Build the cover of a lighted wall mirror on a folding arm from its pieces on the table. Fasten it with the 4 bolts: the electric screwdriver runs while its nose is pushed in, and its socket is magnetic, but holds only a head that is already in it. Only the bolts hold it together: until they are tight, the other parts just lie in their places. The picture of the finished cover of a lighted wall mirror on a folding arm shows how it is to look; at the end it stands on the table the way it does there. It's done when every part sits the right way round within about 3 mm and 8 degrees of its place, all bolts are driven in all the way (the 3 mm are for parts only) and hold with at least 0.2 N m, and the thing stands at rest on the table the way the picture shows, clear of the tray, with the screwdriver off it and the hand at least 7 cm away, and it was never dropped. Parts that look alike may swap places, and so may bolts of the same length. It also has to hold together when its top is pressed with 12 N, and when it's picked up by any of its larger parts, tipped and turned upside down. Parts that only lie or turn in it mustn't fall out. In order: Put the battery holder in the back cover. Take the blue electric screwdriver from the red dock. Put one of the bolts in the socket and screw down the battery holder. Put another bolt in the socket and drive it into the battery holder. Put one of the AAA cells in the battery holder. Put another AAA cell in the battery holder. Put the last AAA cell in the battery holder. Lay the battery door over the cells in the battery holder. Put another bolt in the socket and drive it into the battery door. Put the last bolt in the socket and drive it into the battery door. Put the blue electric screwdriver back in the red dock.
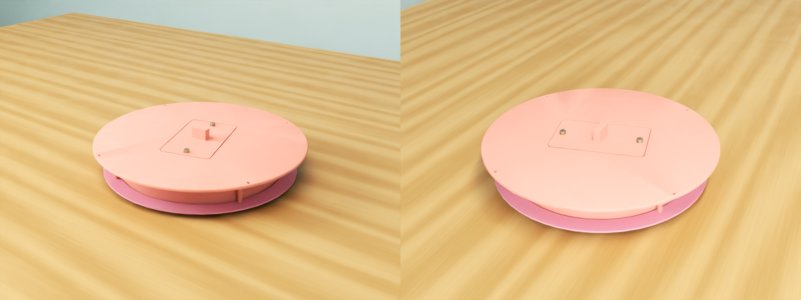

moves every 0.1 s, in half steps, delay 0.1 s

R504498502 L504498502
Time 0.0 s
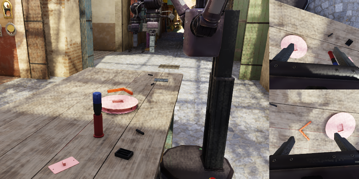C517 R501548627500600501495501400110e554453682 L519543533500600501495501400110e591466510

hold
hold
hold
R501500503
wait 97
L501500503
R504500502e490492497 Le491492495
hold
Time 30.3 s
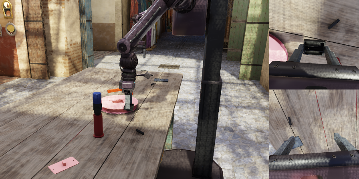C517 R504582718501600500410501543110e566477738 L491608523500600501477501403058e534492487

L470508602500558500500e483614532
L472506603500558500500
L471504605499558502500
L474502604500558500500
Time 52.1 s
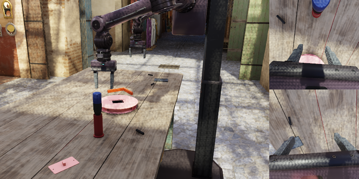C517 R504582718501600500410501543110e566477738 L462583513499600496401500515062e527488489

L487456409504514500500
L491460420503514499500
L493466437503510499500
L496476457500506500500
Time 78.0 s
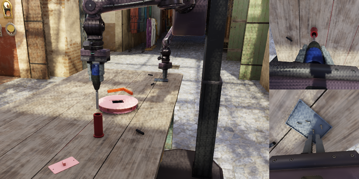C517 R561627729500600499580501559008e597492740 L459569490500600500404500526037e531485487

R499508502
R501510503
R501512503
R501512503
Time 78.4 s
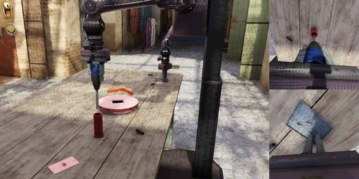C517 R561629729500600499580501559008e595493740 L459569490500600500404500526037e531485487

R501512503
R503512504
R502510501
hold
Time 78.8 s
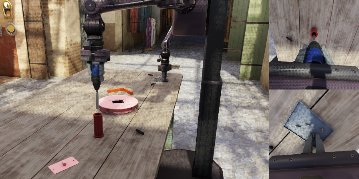C517 R561632729500600499580501559008e593494740 L459569490500600500404500526037e531485487

R502502501
R502500501500500500497
R502500501
hold
hold
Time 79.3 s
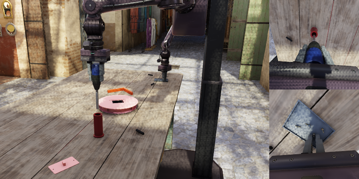C517 R561632729500600499580501559002e593495740 L459569490500600500404500526037e531485487

R502500501500500500497
hold
hold
R502500501500500500504
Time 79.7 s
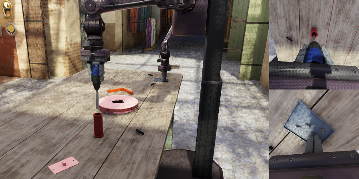C517 R561632729500600499580500559001e593495740 L459569490500600500404500526037e531485487

hold
hold
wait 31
R502498501
R502494501
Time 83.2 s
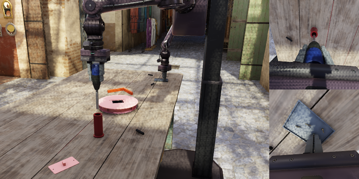C517 R561632729500600499580500559002e593495740 L459569490500600500404500526037e531485487

R503486499
R500480496501498503500
R493478483503490504500
R486478467503482504500
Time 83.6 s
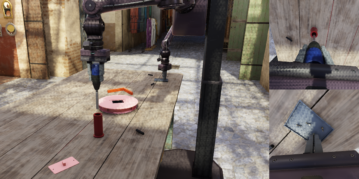C517 R560629729499600500579501561002e596493740 L459568490500600500404500526037e531485487

R476480447504472505500
R469484427508464506500
R461488411507456508500
R461490404506452510500
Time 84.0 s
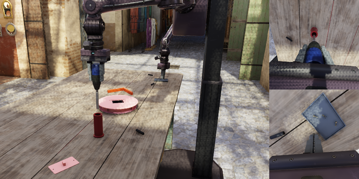C517 R554625715495600503563500578002e592494741 L459568490500600500404500526037e531485487

R459490403505452512500
R457488402504452514500
R456488399504452514500
R457488398502452513500
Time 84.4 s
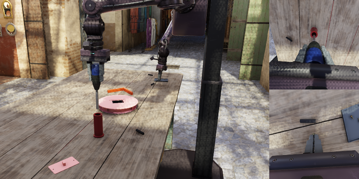C517 R543622693485599504530501595002e581501739 L459569490500600500404500526037e531485487

R456488399501454514500
R458488400500452513500
R458490400498452512500
R458488400497452514500
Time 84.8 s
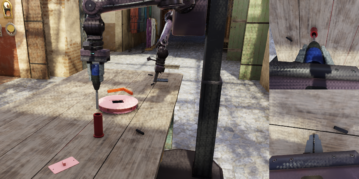C517 R533620671475597498493501600002e566508734 L459569490500600500404500526037e531485487

R458486400497452514500
R457486402495452513500
R460488409494456511500
R466490419495460509500
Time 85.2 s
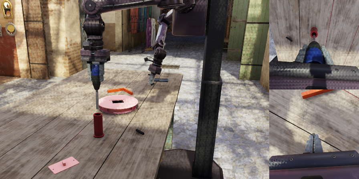C517 R523617648469594485458500591002e553513727 L459569490500600500404500526037e531485487

R474490434494468506500
R486492454495480504500
R495496475498488504500
hold
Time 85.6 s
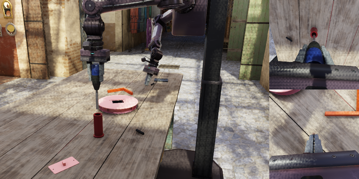C517 R517616635469592476440501580002e546514721 L459569490500600500404500526037e531485487

R502500501
hold
hold
B499502500
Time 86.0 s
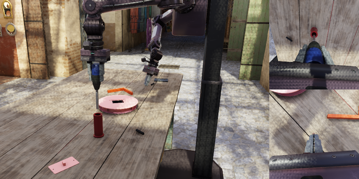C517 R517616635469592475439500579002e546514721 L459569490500600500404500526037e531485487

B494510500
B486523500
B480534500
B477538500
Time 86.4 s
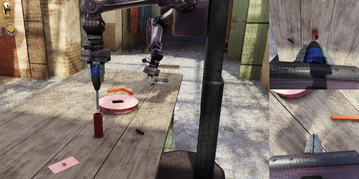C517 R520616626469592475439501579002e548514712 L462568482500600499404500527037e534485477

B479535500
B484526500
B493512500
hold
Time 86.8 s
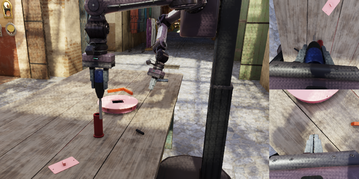C517 R524615610468592476439500579002e552514699 L466569465500600501404500526037e538485464

hold
hold
hold
hold
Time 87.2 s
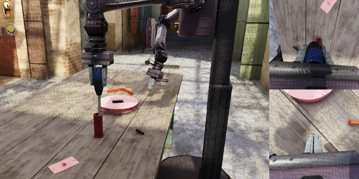C517 R523616614469592475439501580002e552514700 L465568470500600500404500527037e537485465

hold
hold
hold
hold
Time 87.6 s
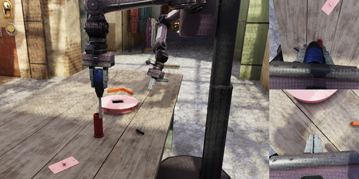C517 R523616612469592476439500579002e552514699 L466569468500600500404500526037e538485465

hold
hold
R500500496498500504500 L506498506500502500500
R494502494494500508500 L510498519500506500500
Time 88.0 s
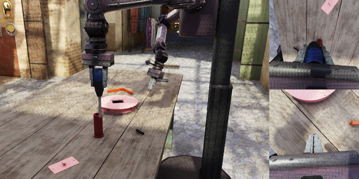C517 R523616612468591475439500579002e552514699 L466569469500600500404500527037e538485465

R483506489486500518500 L516498542500514500500
R473506483476500528500e528526506 L522498564500522500500
R465506477469500538500e552550505 L525500584500530500500
R456502472464500546500e565570494 L527502598500534500500
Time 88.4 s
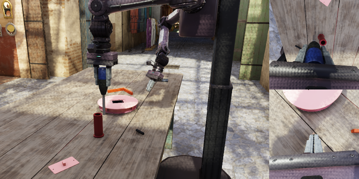C517 R517618608452579462439502579002e558520700 L470570481500600500409500542037e539485464

R453500470460500553500e554576475 L528502605500536500500
R453500468459502555500 L529502606502536501500
R458496468464502551500 L530504605502536501500
R465496472467502544500 L530506605501538498500
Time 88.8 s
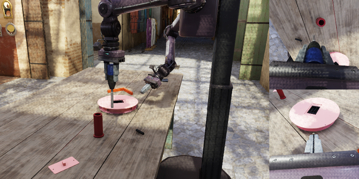C517 R507618601428542445439500579002e566536692 L476571504499600500424500565037e536486465

R476496481475500534500 L532504606501538498500
R486496488483500523500 L533502608500538500500
R494498494491500513500 L533502608500536500500e443520531
R499500497495500504500 L530502609500536500500e434514539
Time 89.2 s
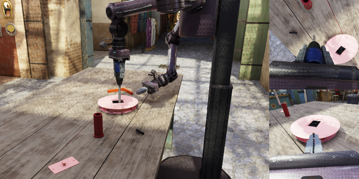C517 R503617598422520440439499579002e569544682 L483573527500600500446500584037e526490471

R500498500 L528504608500538500500e430508546
L531504607500538500500e428506554
L532504606502536501500e426496562
L533504604503536499500e425484573
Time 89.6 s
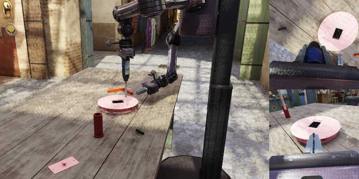C517 R502617598422520440439500579002e569544682 L489574551500600500472500596037e511491483

L531504603500536500500e424474587
L529502606500536500500e426464601
L531504607500536500500e433458612
L532504606500538500500e446460618
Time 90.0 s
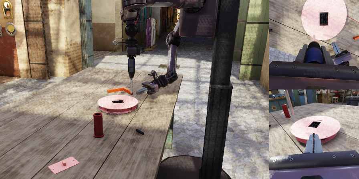C517 R502617598422520440439500579002e569544681 L496576574500600500500500600037e495484505

L530504597502534501500
L524504586502530501500e475496593
Re496502503 L519500567500524500500
L513500543500516500500
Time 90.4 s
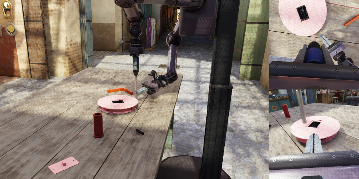C517 R502617598422520440439500579002e569544681 L501577593500600499523501597037e489482526

L508498523
L502494508502502501500
hold
hold
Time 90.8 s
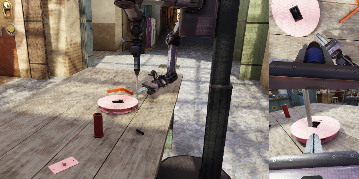C517 R502617598422520440439500579002e568544682 L502577596500600500526500597037e489482529

hold
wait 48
L503498499
L504500502
L503504506
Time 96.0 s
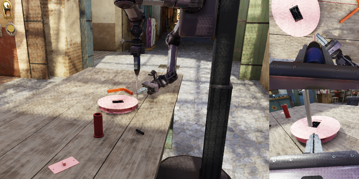C517 R502617598422520440439500579002e568544682 L502578596500600500526500597037e489483529

L504506509
L506508510
L504508509
L504508505
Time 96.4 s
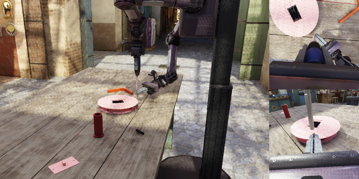C517 R502617598422520440439500579002e568544682 L503580598500600500526500597037e488484531

R503498499 L504506502
Le499496506
hold
hold
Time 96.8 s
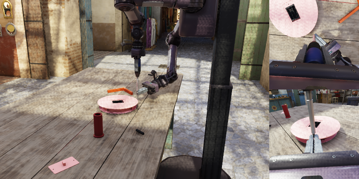C517 R503617598422520440439500579002e569544682 L503581598500600500526500597037e488484532

hold
hold
hold
hold
L503498499
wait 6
L501500498
L501504498500502500500
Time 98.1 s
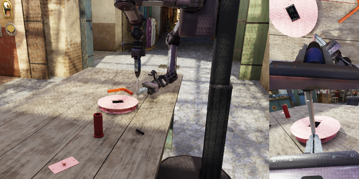C517 R503617598422520440439500579002e569544682 L503582598500600500526500597037e488484532

L500504496500506500500
L502500496500512500500
L504498497500522500500
L504498500499532502500
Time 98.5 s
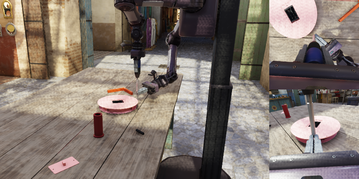C517 R503617598422520440439500579002e569544682 L503583598500600500536500593037e488484532

L504498502497536501500
L504498502498538499500
L500500500500536500500
L499498497500536500500
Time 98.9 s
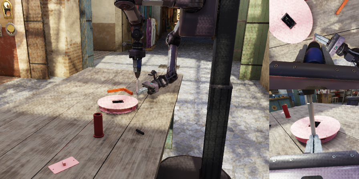C517 R503617598422520440439500579001e569544682 L503583599500600500560500580037e488483534

L500498496500532500500
L502498496500524500500
L504498497500504500500
L504498497499482502500
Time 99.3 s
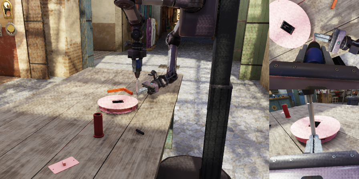C517 R503617598422520440439500579002e569544682 L503583598500600500572500570037e488482533

L504500497500470500500
L503500499500466500500
L502498501500464500500
L502498501500464500500
